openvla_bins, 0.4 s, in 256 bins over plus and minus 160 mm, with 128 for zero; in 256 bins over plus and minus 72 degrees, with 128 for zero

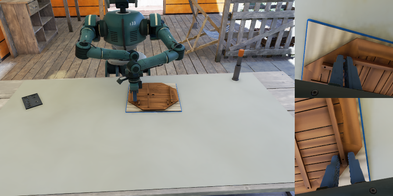R -81 -77 1496, 3 90 43, -100 4 -2, 18. L -74 4 1357, 1 83 55, -4 -55 83, 5. Base. Camera 793, -1 -83 -55

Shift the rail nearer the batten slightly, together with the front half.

128 128 128 128 128 128 42 128 128 128 128 126 127 0 128 128 128
